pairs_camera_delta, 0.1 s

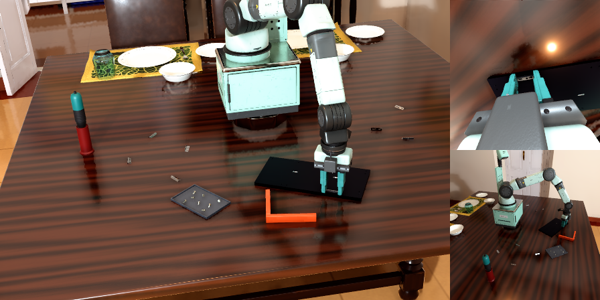R 300 106 1661, 7 87 49, -93 -12 34, 35. Camera 947, -6 -87 -49

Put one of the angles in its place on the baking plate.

position x=+0 y=+1 z=+1 grip=-8
